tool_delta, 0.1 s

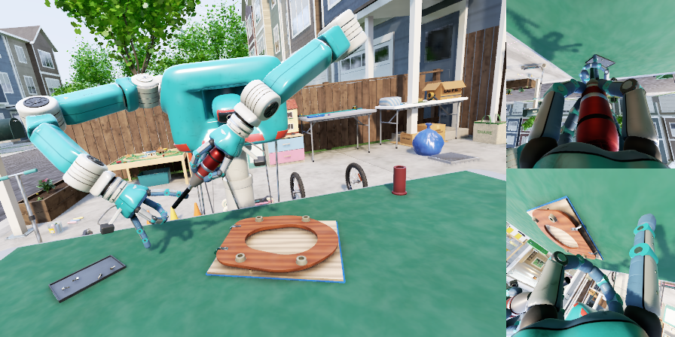R -251 269 619, 69 71 16, -22 0 98, 0, tips 0 -5 110, 83 0 119, 0 5 110, -77 0 121. L -137 154 615, -72 70 3, 43 48 -76, 28, tips 0 24 122, 17 0 122, 0 -17 122, -24 0 122. Base. Camera 382, -3 25 97, 99 12 0

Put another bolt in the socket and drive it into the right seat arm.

R500500500t500502499i506500496m500496497r494500497 L500500499500500500485t500471482i465505474m501536472r541504467 B500500500
